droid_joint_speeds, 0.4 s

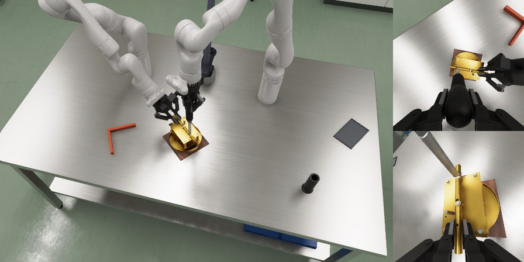R joints -22 44 -57 133 -21 -3 44, 371 -49 117, 11 63 -77, 69 -61 -40, 11. L joints 31 22 -10 80 3 76 -11, 432 37 309, 3 -4 -100, -50 -87 2, 34. Camera 1139 258 1235, -54 -15 -83, -25 97 -1

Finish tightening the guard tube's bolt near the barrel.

[0.00, 0.00, 0.00, 0.00, 0.00, 0.00, 0.00, 1.00, 0.16, -0.03, -0.04, -0.04, 0.02, 0.07, -0.20, 0.72]
